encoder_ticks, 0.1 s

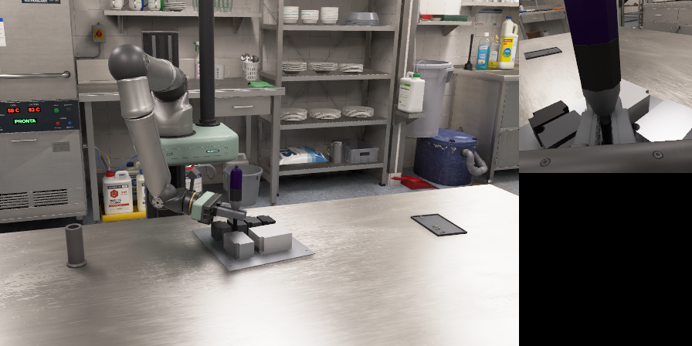R joints 26 70 11 121 105 74 -14, 492 104 82, 53 83 -14, 84 -54 2, 10. Torso joints 584. Base. Camera 1755 -285 595, -90 31 -29, 32 95 2
2342,2846,2175,3424,3240,2889,1890,10,584,0,0,2048

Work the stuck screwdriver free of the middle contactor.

2343,2848,2175,3424,3245,2887,1895,0,584,0,0,2048
